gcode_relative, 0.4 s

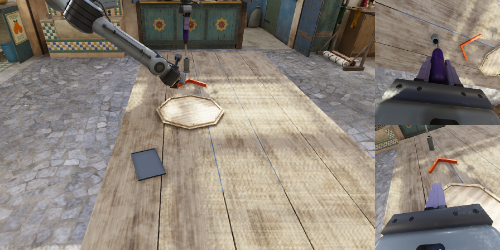R 489 -1 138, -25 86 -45, 96 28 0, 0. L 321 457 286, 1 -7 -100, 57 -82 7, 33. Base. Camera 985 -1005 595, -34 77 -54, 91 41 1

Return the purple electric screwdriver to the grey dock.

T2 G91 G1 X2.2 Y1.2 Z0.8 A2.3 B0.8 C-5.4 S1.3
